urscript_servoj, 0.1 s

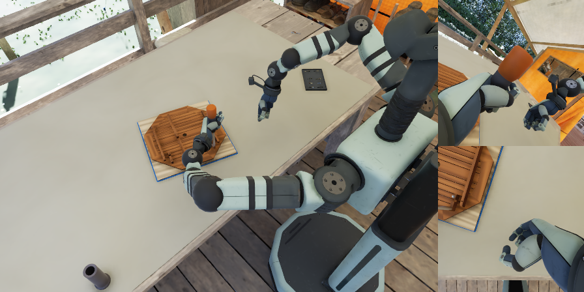R joints 120 13 59 94 42 -34 50, 454 45 100, -44 69 -57, 47 -36 -81, 6, tips 15 26 91, 15 53 92, 5 37 62, -8 34 55. L joints 104 55 32 91 -54 -33 11, 513 164 166, -26 -96 5, -96 26 -1, 0, tips 29 -53 86, 17 -31 59, 4 -29 57, -8 -28 53. Torso joints 601. Base. Camera -72 676 994, 48 -39 -79, -66 -75 -4
servoj([2.0951, 0.2254, 1.0275, 1.6345, 0.7338, -0.5863, 0.8703]) # right
rq_move(235) # right
set_thumb([0.015, 0.026, 0.091]) # right
set_index([0.015, 0.053, 0.092]) # right
set_middle([0.005, 0.037, 0.062]) # right
set_ring([-0.008, 0.034, 0.055]) # right
servoj([1.8113, 0.9538, 0.5527, 1.5833, -0.9473, -0.5698, 0.1984]) # left
rq_move(255) # left
set_thumb([0.029, -0.053, 0.086]) # left
set_index([0.017, -0.031, 0.059]) # left
set_middle([0.004, -0.029, 0.057]) # left
set_ring([-0.008, -0.028, 0.053]) # left
set_torso([0.601])
set_base([0.000, 0.000, 0.0000])

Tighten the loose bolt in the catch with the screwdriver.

servoj([2.0945, 0.2235, 1.0269, 1.6307, 0.7339, -0.5887, 0.8692]) # right
rq_move(234) # right
set_thumb([0.015, 0.025, 0.091]) # right
set_index([0.015, 0.052, 0.091]) # right
servoj([1.7858, 0.9506, 0.5654, 1.5693, -0.9615, -0.5741, 0.2082]) # left
rq_move(253) # left
set_thumb([0.029, -0.055, 0.085]) # left
set_index([0.018, -0.038, 0.046]) # left
set_middle([0.004, -0.039, 0.047]) # left
set_ring([-0.008, -0.037, 0.045]) # left
set_base([0.000, 0.000, -0.0001])
